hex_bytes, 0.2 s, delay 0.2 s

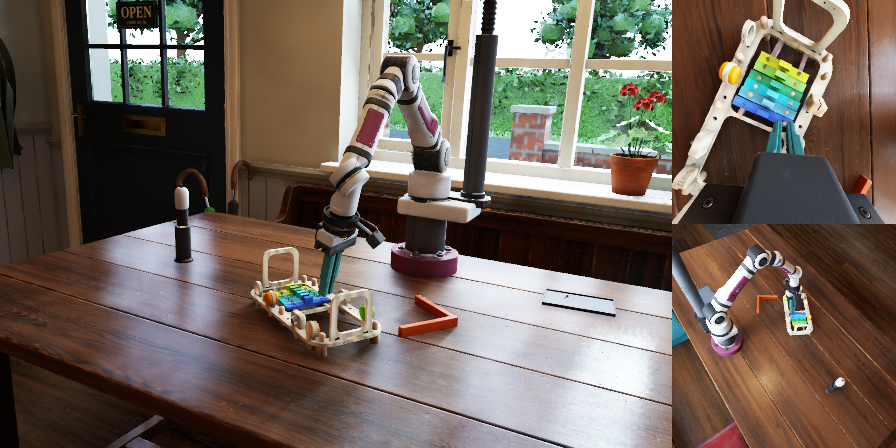R -6 412 1104, -15 96 23, 63 -9 77, 6. Camera 471, 1 24 97, 100 -3 0

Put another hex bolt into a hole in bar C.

8007F880681D8097DDFFF
